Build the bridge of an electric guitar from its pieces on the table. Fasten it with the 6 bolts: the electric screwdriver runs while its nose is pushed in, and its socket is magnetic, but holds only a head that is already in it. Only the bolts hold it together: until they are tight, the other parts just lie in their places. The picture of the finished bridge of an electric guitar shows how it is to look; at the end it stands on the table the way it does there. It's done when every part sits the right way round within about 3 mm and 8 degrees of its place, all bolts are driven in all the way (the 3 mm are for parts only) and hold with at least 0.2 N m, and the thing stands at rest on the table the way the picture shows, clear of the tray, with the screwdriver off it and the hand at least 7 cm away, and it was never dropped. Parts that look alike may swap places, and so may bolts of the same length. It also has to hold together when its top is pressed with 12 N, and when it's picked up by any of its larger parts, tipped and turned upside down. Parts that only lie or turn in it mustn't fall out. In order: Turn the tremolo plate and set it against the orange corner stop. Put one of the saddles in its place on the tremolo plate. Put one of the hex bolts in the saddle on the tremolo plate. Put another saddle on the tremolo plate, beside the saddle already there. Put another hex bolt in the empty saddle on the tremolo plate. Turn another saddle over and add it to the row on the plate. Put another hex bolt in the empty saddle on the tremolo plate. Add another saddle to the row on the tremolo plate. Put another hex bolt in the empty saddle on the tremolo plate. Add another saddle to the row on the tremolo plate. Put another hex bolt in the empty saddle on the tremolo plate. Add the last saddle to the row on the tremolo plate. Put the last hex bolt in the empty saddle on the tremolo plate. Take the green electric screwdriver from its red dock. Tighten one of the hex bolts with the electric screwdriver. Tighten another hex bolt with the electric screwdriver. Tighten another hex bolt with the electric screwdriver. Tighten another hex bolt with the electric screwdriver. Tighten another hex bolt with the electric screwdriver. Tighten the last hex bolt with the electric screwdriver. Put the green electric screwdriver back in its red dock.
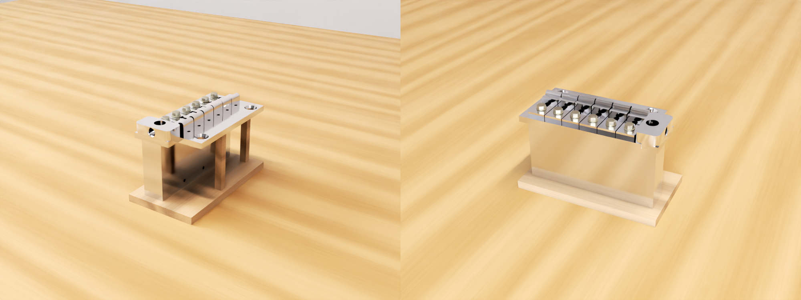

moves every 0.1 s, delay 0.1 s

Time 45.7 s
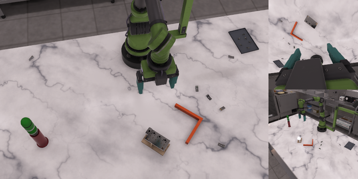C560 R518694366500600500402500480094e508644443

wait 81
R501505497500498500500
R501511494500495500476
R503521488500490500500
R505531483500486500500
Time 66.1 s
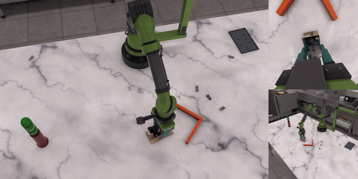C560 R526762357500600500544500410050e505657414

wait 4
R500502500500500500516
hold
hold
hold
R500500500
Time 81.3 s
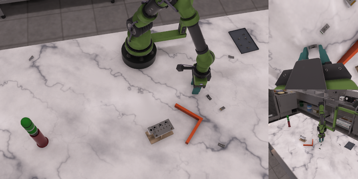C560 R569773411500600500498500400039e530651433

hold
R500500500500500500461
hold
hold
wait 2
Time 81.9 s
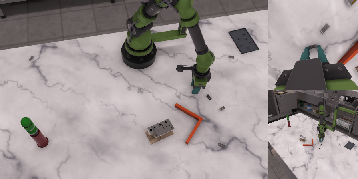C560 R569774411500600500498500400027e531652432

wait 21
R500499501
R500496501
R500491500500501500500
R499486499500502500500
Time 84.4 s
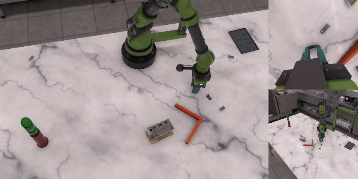C560 R569773411500600500498500400027e530651433

R497483496500505500500
R493481491500512500500
R488482486500520500500
R483485481500527500500
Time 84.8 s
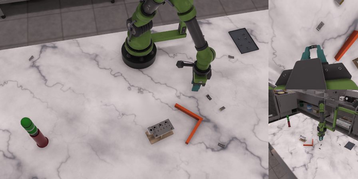C560 R567766409500600500489500401027e526648437

R479488476500533501500
R477489474500536500500
R477491474500537500500
R477492475500537500500
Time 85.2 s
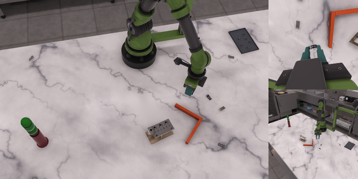C560 R559760400500600500445500417027e521647439

R477492474500537500500
R478492473500537500500
R479494474500537500500
R479495474500537500500
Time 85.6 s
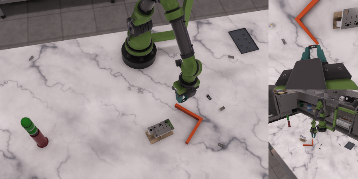C560 R549756388500600500409501459027e519647437

R478495474500537501500
R477496474500537501500
R477498475500537500500
R477499475500537500500
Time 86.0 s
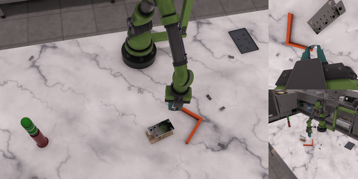C560 R540754377500600501401500514027e519648433

R477499474499537500500
R478499474499537500500
R480500476500534500500
R482500478500530500500
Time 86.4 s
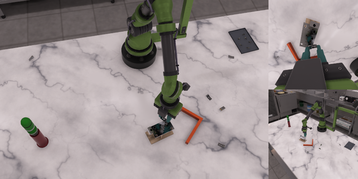C560 R530754365500600500424500565027e520650427

R485500483500524500500
R489500489500517500500
R494500493499509500500
hold
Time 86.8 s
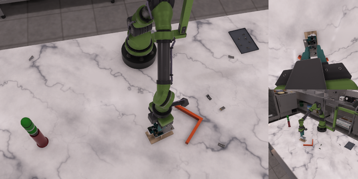C560 R524754358501600501453500588027e521653422

hold
hold
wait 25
R499501500500501500500
R499504500
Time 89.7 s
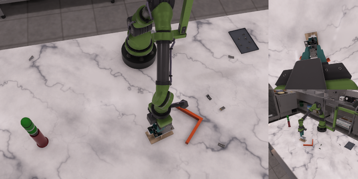C560 R523754357501600500455500589027e521653422

R499508501
R500511501
R500510501
R500507500
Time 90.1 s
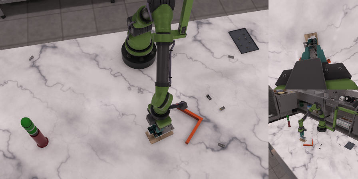C560 R523757357501600500456500590027e521654421

R499504500
R499502499
R499501499
R499501499
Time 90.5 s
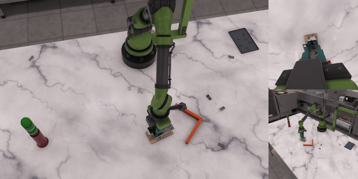C560 R523759357501600500456500590027e522655420

hold
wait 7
R500501500500500500514
R500501500500500500506
hold
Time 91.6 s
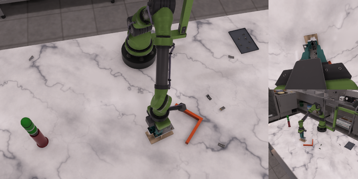C560 R522759357501600500456500590027e522655419

hold
hold
hold
R500498500
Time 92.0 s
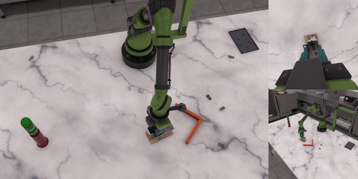C560 R522760357501600500456500590033e522655419

R499496500
R500491500
R500486500
R500485500
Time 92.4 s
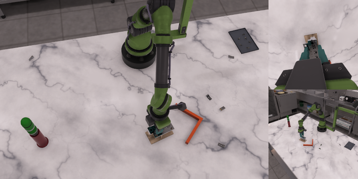C560 R522757357501600500456500590033e521655420

R500489500
R501493500
hold
hold
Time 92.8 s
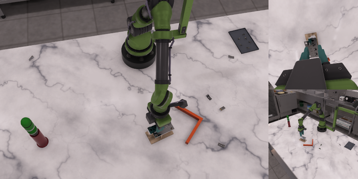C560 R522752357501600500456500590033e521653423

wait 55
R503499503
R509498506
R518497512500499500500
R526495519500498500527
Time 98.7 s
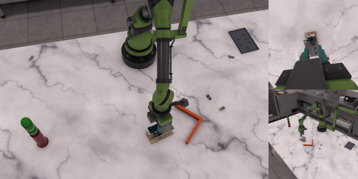C560 R524752358501600500456500590033e521652424

R534494526500497500500
R540493530501497500500
R543493532501496500500
R544493533500496500500
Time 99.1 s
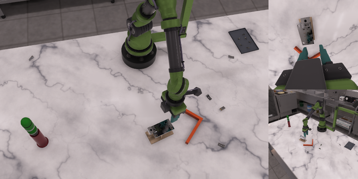C560 R538750369500600500452500588050e523649432

R543495534500497500500
R542497534500497500500
R542497534500496500500
R543496535501496500500
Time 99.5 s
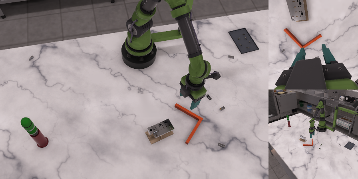C560 R557747384500600500448500585060e524647440

R542496536501497500500
R540497537500497500500
R539498537500496500500
R538498537500496499500
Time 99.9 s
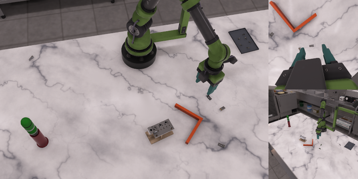C560 R575746400500600500443500582060e527646445

R537500538501497499500
R537501540501497500500e511504500
R536502541500496500500e511505497
R533504541500496500500
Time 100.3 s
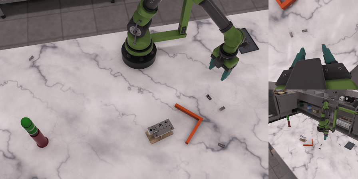C560 R591746417500600501439499579060e532648447

R533505543500496499500e515507496
R534505544500496499500e518509493
R534505543500497499500e522512494
R534507545500497500500e525515495
